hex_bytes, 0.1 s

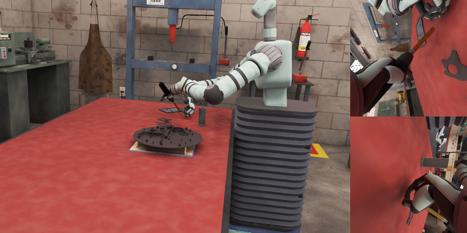R 76 491 1943, -61 77 -18, 41 11 -91, 0, tips 15 35 90, 17 45 91, 6 38 53. L -54 387 1863, -74 67 12, -1 16 -99, 0, tips 14 -58 96, 17 -62 106, 4 -32 101. Base. Camera 501, 1 25 97, 100 -5 0

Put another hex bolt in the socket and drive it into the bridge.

80F80281B800800800FFF8008008008008008008008008008567CB80D81381C801FFF800800800800800800800800800800800800
